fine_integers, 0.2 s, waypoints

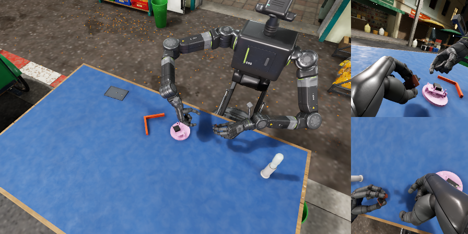R 518 -171 167, -45 79 -42, 68 0 -73, 30, tips 15 15 125, 15 78 126, 6 43 74, -10 40 66, -21 39 60. L 500 -54 137, 11 -86 -49, -94 7 -33, 19, tips 15 -29 125, 23 -61 126, 7 -63 125, -10 -41 64, -21 -40 57. Base. Camera 1128 43 1065, -51 -29 -81, -48 88 -1
51825,-17071,16697,-16810,-10887,-755,3047,1496,1525,12462,1521,7837,12564,604,4308,7407,-969,3999,6587,-2132,3931,5956,50049,-5404,13744,14230,-18691,11797,1879,1542,-2857,12489,2318,-6138,12561,672,-6336,12545,-983,-4093,6356,-2140,-3973,5727,0,0,0

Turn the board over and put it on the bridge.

51145,-17429,16940,-16602,-9029,-793,3064,1551,1486,12475,1518,7856,12565,603,4318,7373,-973,4012,6565,-2107,3941,5927,49406,-6612,14314,13774,-17868,12755,1592,1542,-3009,12434,2301,-6107,12554,664,-6205,12507,-985,-4096,6360,-2131,-3974,5780,-1,-11,0
